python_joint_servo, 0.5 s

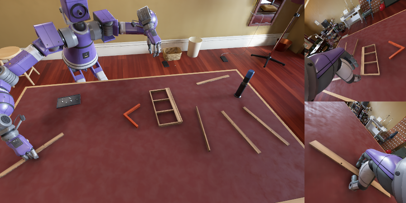R joints 69 73 -43 67 98 -46 -31, 537 -535 -4, 0 0 -100, 98 19 0, 19, tips 17 23 107, 17 71 107, 6 44 74, -10 40 66. L joints 107 62 -39 116 71 -101 41, 508 280 282, -1 0 -100, -100 0 1, 26, tips 15 -26 125, 24 -68 126, 6 -67 125, -10 -41 66. Torso joints 323. Base. Camera 1195 -288 789, -52 44 -73, 63 78 2
right.servo_j([1.208, 1.272, -0.748, 1.165, 1.704, -0.803, -0.545])
right.gripper.move(0.019)
right.move_thumb(0.017, 0.023, 0.107)
right.move_index(0.017, 0.071, 0.107)
right.move_middle(0.006, 0.044, 0.074)
right.move_ring(-0.010, 0.040, 0.066)
left.servo_j([1.867, 1.088, -0.678, 2.018, 1.237, -1.761, 0.715])
left.gripper.move(0.026)
left.move_thumb(0.015, -0.026, 0.125)
left.move_index(0.024, -0.068, 0.126)
left.move_middle(0.006, -0.067, 0.125)
left.move_ring(-0.010, -0.041, 0.066)
torso.move(0.323)
base.move(0.000, 0.000, 0.000)

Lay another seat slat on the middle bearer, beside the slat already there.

right.servo_j([1.205, 1.262, -0.748, 1.151, 1.704, -0.801, -0.556])
right.gripper.move(0.009)
right.move_thumb(0.018, 0.032, 0.107)
right.move_index(0.018, 0.062, 0.108)
left.servo_j([1.868, 1.086, -0.679, 2.017, 1.236, -1.763, 0.715])
